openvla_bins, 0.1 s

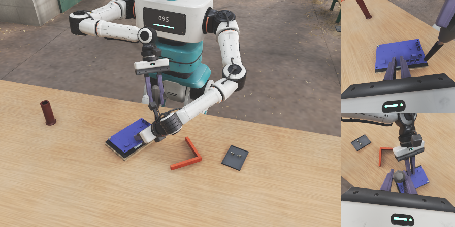R -56 -44 1153, 12 97 21, -96 17 -22, 30. L -131 94 1201, -52 23 83, 69 -46 56, 14. Base. Camera 893, 1 -77 -64

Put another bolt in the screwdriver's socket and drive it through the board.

128 129 128 128 128 128 1 129 129 128 128 128 128 27 128 128 128
